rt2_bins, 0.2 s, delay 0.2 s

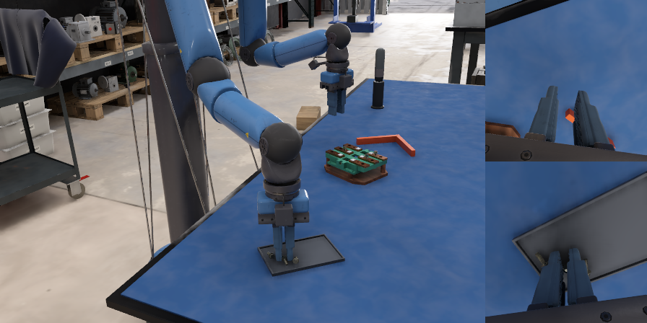R 496 -496 16, 4 -7 -100, 88 48 0, 10. L 365 168 97, 0 -1 -100, 44 90 -1, 22. Base. Camera 852 -1228 559, -47 79 -39, 87 49 -6

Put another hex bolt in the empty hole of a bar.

0 127 132 136 121 125 137 255 128 128 128 128 128 128 194 128 128 128
